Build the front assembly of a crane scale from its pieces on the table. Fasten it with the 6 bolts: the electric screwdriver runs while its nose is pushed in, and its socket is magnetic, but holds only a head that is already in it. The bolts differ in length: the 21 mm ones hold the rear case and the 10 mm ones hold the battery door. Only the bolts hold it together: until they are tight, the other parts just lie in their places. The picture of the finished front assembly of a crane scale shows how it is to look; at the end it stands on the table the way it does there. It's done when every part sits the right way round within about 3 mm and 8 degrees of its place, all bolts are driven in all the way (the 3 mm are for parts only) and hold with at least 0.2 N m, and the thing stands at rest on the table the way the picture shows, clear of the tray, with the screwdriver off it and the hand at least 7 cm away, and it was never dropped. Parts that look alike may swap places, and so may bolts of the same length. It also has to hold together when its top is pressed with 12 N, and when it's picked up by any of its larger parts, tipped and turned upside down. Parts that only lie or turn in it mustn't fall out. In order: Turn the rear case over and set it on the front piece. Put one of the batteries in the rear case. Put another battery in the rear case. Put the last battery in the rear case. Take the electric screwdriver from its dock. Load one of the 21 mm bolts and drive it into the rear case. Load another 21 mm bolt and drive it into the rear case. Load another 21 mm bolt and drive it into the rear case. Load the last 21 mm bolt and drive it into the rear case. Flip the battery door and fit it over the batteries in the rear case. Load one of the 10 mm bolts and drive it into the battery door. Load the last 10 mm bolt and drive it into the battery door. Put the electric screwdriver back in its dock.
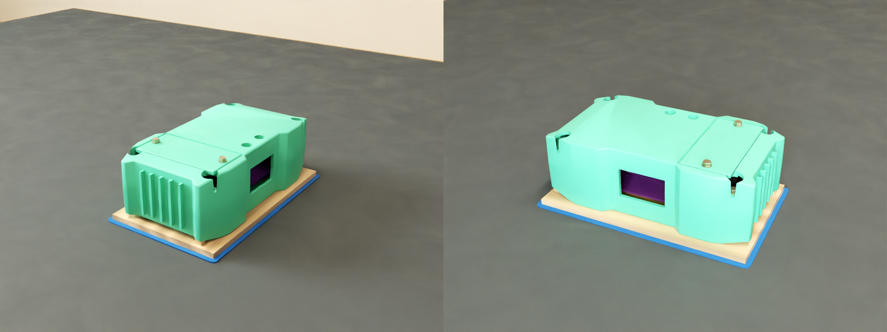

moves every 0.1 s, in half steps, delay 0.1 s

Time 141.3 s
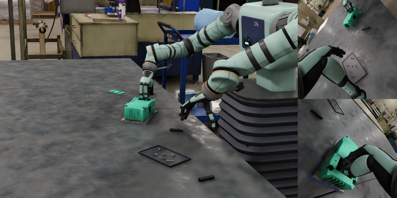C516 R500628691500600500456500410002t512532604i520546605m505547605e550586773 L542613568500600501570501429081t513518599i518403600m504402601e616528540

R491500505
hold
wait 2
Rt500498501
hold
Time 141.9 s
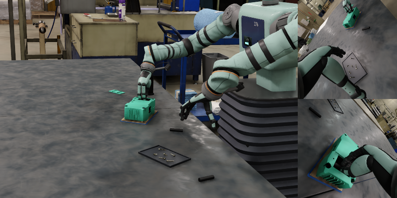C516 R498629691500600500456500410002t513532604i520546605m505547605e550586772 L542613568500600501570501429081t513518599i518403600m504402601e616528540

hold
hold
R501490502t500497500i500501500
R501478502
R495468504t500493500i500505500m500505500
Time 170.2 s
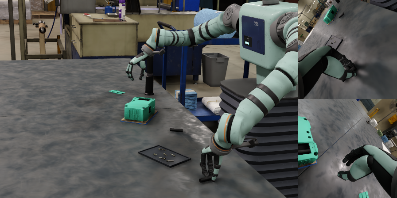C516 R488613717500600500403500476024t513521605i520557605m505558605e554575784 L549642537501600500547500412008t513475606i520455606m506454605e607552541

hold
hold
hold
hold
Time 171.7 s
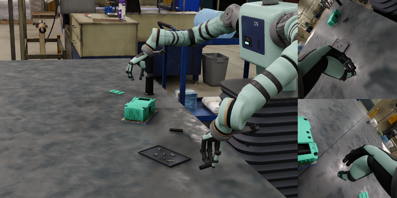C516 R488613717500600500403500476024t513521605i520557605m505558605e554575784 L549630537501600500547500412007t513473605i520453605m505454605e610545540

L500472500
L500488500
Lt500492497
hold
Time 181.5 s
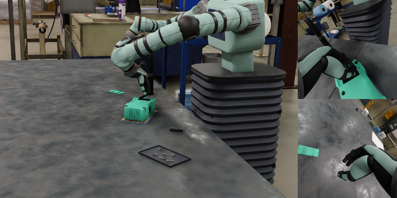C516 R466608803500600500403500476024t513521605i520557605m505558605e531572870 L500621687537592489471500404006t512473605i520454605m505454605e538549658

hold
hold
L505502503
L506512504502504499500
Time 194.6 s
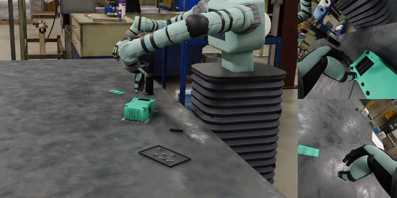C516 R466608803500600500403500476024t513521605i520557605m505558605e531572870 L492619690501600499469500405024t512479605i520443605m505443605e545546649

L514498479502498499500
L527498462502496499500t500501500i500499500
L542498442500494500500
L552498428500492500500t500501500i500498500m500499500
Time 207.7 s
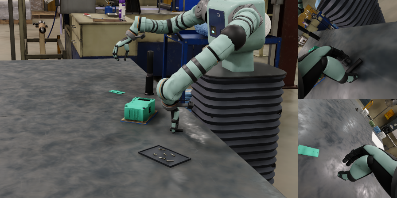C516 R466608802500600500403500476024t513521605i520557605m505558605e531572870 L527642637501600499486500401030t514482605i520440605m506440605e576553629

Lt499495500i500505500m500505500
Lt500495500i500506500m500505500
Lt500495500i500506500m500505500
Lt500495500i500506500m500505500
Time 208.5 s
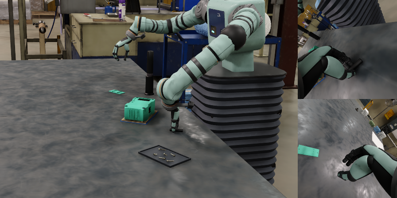C516 R466608803500600500403500476024t513521605i520557605m505558605e531572870 L527642637501600499486500401009t513473605i521452606m506451606e576553629

Lt500493497i499502498m500502498
Lt501489496i498503498m499504498
Lt501487496i499505498m499505498
Lt501489497
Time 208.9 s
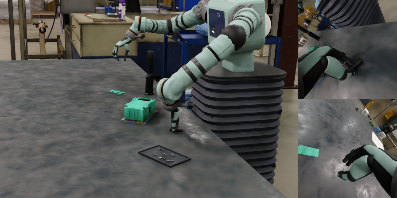C516 R466608802500600500403500476024t513521605i520557605m505558605e531572870 L527642637501600499486500401007t513472604i520452605m505452605e576553629

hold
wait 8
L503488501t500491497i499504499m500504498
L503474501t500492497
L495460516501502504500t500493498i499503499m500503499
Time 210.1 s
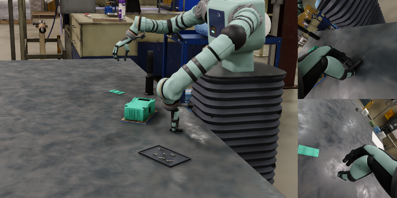C516 R466608802500600500403500476024t513521605i520557605m505558605e531572870 L527641637501600499486500401007t513472604i520452605m505452605e576553628

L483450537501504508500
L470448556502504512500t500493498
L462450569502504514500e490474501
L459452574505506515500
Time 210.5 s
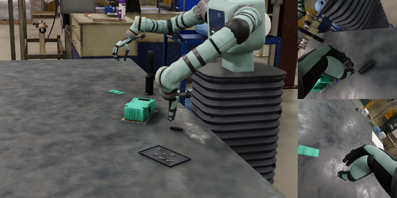C516 R466608802500600500403500476024t513521605i520557605m505558605e531572870 L523632644496600500484499401000t513466603i519454604m505454604e578546627

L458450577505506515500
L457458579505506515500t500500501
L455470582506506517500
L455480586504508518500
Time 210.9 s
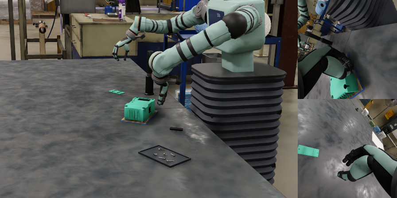C516 R466608802500600500403500476024t513521605i520557605m505558605e531572870 L513623661485599503479499402000t513465603i519455604m505455604e575542628

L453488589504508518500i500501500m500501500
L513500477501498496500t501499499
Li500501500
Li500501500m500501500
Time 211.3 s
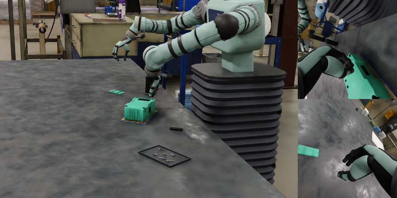C516 R466608803500600500403500476024t513521605i520557605m505558605e531572870 L507621671479598504476499403000t513465603i519455604m505455604e571543630

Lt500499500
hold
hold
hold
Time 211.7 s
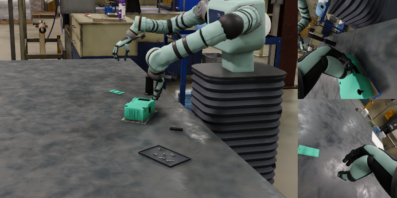C516 R466608802500600500403500476024t513521605i520557605m505558605e531572870 L509621667480598505477500403000t513465603i519455604m505456604e572543629

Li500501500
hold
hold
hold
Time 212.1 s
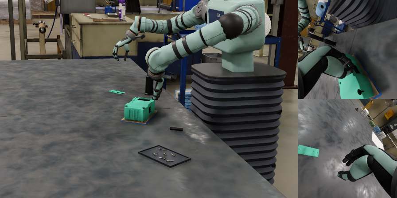C516 R466608802500600500403500476024t513521605i520557605m505558605e531572870 L509621667480598505477500403000t513465603i520456605m505456604e572543629

hold
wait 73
L508496491499500498500
L517492475498498492500t500501500i500499500m500499500
L527504460496498489500t500508502i501492501m500492501
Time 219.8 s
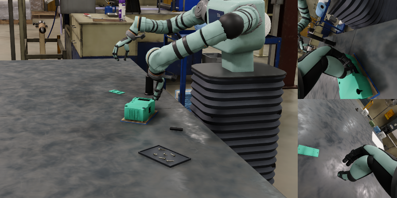C516 R466608803500600500403500476024t513521605i520557605m505558605e531572870 L510621666482598504478500403000t513465603i520456605m505456604e573543629

L535526446495498485500t500510502i501490501m500490501
L538546443496498480500t500508501i500493501m500493501
L539556445496500480500t500507500i500494500m500494500
L533552453495500485500t500504500i500497500m500497500
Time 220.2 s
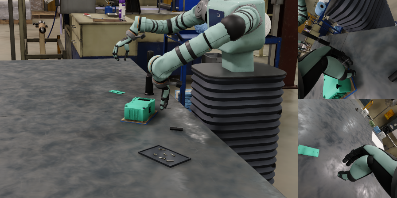C516 R466608803500600500403500476024t513521605i520557605m505558605e531572870 L518628654494600501479500402015t513474605i520447606m505447605e574544628

L521536468497498490500t500507500i500493500m500493500
L513518483498498494500
L507506496
hold
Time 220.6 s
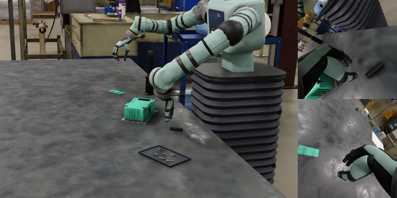C516 R466608802500600500403500476024t513521605i520557605m505558605e531572870 L522635648501600500480500402028t513481605i520440606m505440605e573549629

hold
hold
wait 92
L506496494
L512496486
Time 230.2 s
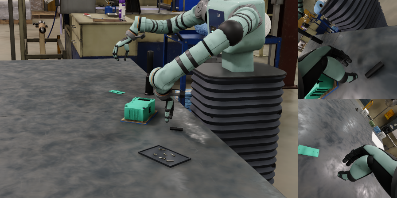C516 R466608802500600500403500476024t513521605i520557605m505558605e531572870 L522636648501600500480500402030t513481605i520439606m505439605e573549629

L519500475
L525506462
L521514468
L512524486
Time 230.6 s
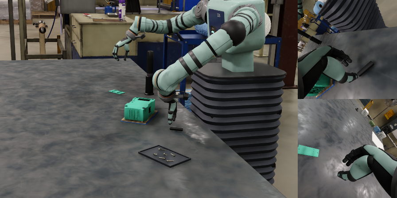C516 R466608803500600500403500476024t513521605i520557605m505558605e531572870 L526636642501600500480500402030t513481605i520439606m505439605e575549628

L505524496
L502520499
L503512501
hold
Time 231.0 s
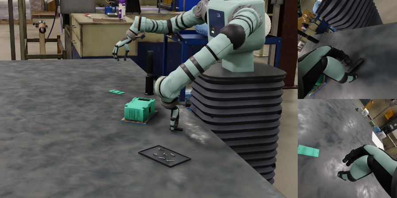C516 R466608802500600500403500476024t513521605i520557605m505558605e531572870 L527642640501600500480500402030t513482605i520439606m505439605e575553629

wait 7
Li500499500m501500500
Li500499499
hold
L503500501
hold
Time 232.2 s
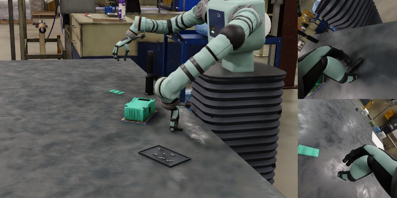C516 R466608803500600500403500476024t513521605i520557605m505558605e531572870 L527642640501600499480500402030t513482605i520439605m506440605e575553629

L503500501500502500500t500498500i500500501m500501500
Lt500495500i500503501m500505500
hold
Lt500494500i500505500m499505500
Lt500494500i500506500m499505500
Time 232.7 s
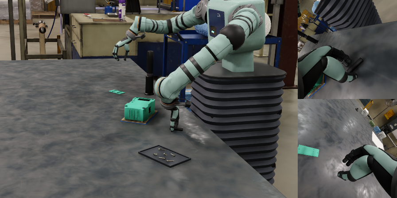C516 R466608803500600500403500476024t513521605i520557605m505558605e531572870 L527642640501600499479500402026t513480605i520439606m506443605e574553629

Li500507500m500505500
Lt500493499i500508499m500505500
Lt500493499i500509499m500505500
Lt500494500i500509499m500505500
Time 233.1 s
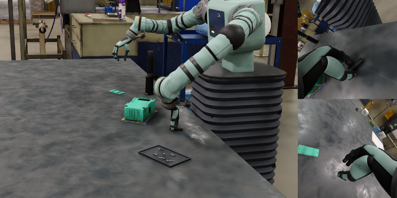C516 R466608803500600500403500476024t513521605i520557605m505558605e531572870 L527642641501600500479500402016t513475605i520443606m505449605e574553629

Lt499500500i499508499m500503500
Lt500501500i499508499m500500499
Li499507499
Lt500495499i500501499m500503499
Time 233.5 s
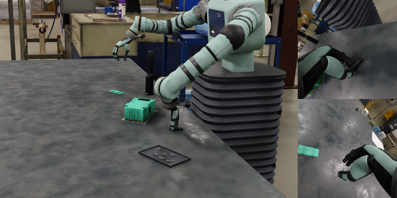C516 R466608803500600500403500476024t513521605i520557605m505558605e531572870 L527642641501600500479500402009t513472605i520451606m505451606e574553629

Lt501490498i499503499m500505499
Lt501486496i499505498m500506498
hold
Lt501488496m499506497
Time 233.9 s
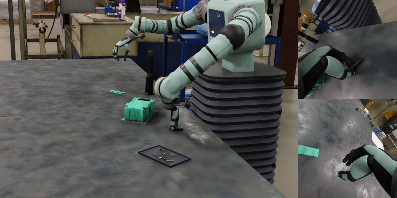C516 R466608803500600500403500476024t513521605i520557605m505558605e531572870 L527642640501600499479500402007t513471605i520451606m506452605e574553629

hold
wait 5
L502496499t501490497
L502482499t501491497i499504498m500505498
L497466505501500502500t501492497
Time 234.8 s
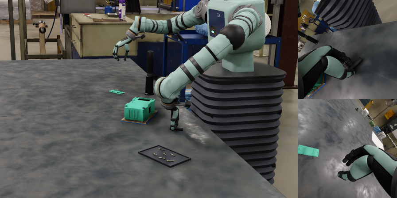C516 R466608803500600500403500476024t513521605i520557605m505558605e531572870 L527642640501600499479500402007t513471605i520451606m505452605e574553629

L487454525502500506500t500493498i499503499
L475448546501502510500m500504498
L464446562502504512500i499502499
L460448570504502513500e487476504
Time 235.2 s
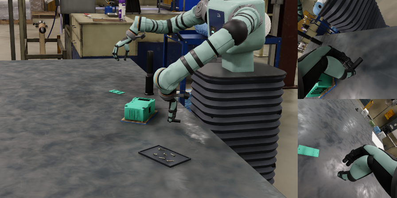C516 R466608802500600500403500476024t513521605i520557605m505558605e531572870 L524633645496600500478499402007t513472605i520451605m506452605e576547628

L459452573505502515500t500493498
L457454575505504515500i500502500
L458462577506504517500
L457472579506504517500
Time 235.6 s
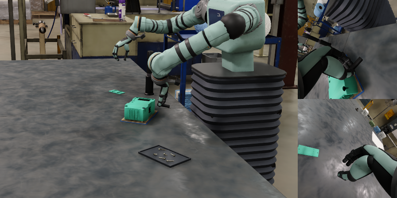C516 R466608803500600500403500476024t513521605i520557605m505558605e531572870 L514623661486599502476499403008t513472605i520451605m506452605e574543629

L454484585506504517500
L454494585506504519500
L455500576506504517500
L460502564505504515500t500494498
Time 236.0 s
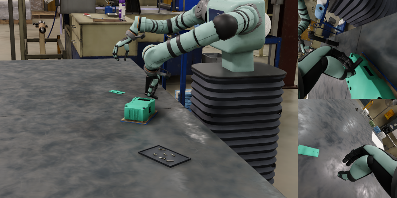C516 R466608803500600500403500476024t513521605i520557605m505558605e531572870 L503620680473596507473499404008t513472605i520451606m506452605e567545632

L471502547504502511500
L484502528502500508500
L494500513
hold
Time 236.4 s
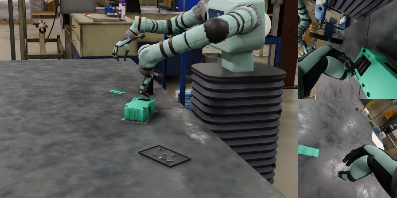C516 R466608803500600500403500476024t513521605i520557605m505558605e531572870 L495620690466593510471499404008t513472605i520451606m506452605e561548636

L502496499501500502500
hold
hold
hold
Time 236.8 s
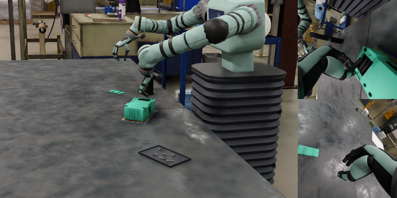C516 R466608803500600500403500476024t513521605i520557605m505558605e531572870 L495620691465593510471500404008t513472604i520451606m506452605e561549636

hold
hold
hold
hold
L503498501
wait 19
L502498499
L503508501496508501500
L503520503494514502500
L503524501494512502500
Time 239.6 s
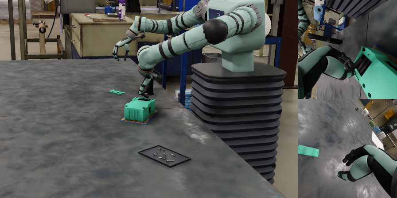C516 R466608803500600500403500476024t513521605i520557605m505558605e531572870 L495622691465593510468498405008t513472604i520451606m506452605e560549636

L502522499496508501500
L506514500
L510506499
L508500498
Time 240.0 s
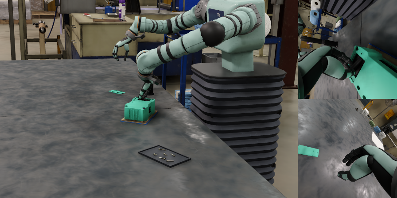C516 R466608803500600500403500476024t513521605i520557605m505558605e531572870 L495627691465593510463496407008t513472604i520451606m506452605e558552638

L504498499
hold
hold
hold
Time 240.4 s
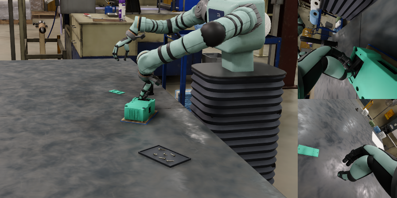C516 R466608803500600500403500476024t513521605i520557605m505558605e531572870 L496627691465593510463496407008t513472604i520451606m506452605e559552637

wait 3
Lt500496499i500501499m499502499
Lt500499500i500501500m500501500
Lt500501500i500499500m500499500
Lt500501500i500498500m500498500
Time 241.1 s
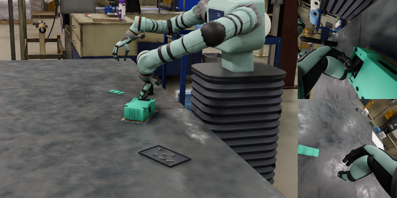C516 R466608803500600500403500476024t513521605i520557605m505558605e531572870 L496627691465593510463496407008t513472605i520451605m505452605e559552637

Lt500502500i500497500m500498500
Lm500498500
Lt500501500m500497500
hold
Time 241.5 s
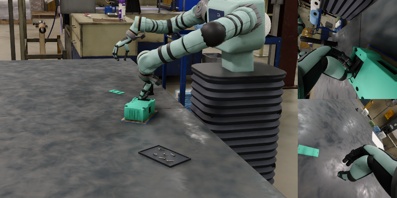C516 R466608803500600500403500476024t513521605i520557605m505558605e531572870 L496627691465593510463496407014t512474605i520448606m506449605e559552637

hold
L502496499
L502492499
L500488500
L501486502499500498500t500498500i500501500m500501500
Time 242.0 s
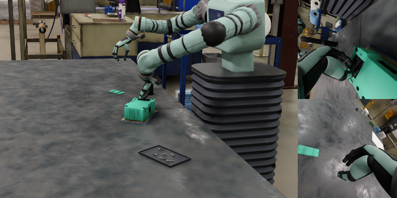C516 R466608803500600500403500476024t513521605i520557605m505558605e531572870 L496626691465593510463496407014t512474605i520447606m505447605e559551637

L500490500497500490500
L498494501496500480500t500497500i500503500m500503500
L494496502493500473500t501495498i500503499m500502499
L494498502490500470500t501490497i499505498m500504498
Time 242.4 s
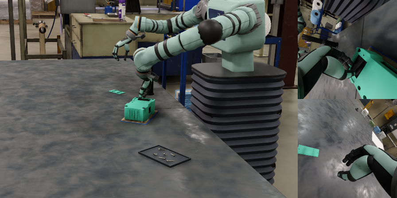C516 R466608803500600500403500476024t513521605i520557605m505558605e531572870 L495625691475596508463497407010t513472605i520449606m505449605e556550639

L494496502489500468500t501486496i499507498m499506498
L496498501490498470500t501491497i499505499m500504499
L501504502493498479500t501492497i499504499m500503499
L504508501497500490500t501493497i499505498m500503499
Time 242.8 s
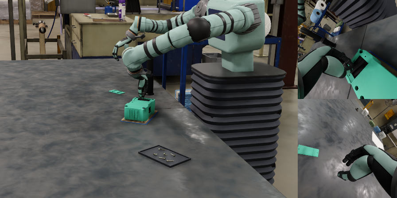C516 R466608803500600500403500476024t513521605i520557605m505558605e531572870 L495626691497600501463500407000t513462602i519454604m505454603e547549647

L506508498499500496500t501493497
L508508498t501495498
L510510497t500501501i500501500m500501500
L511504496t501500500i500502499
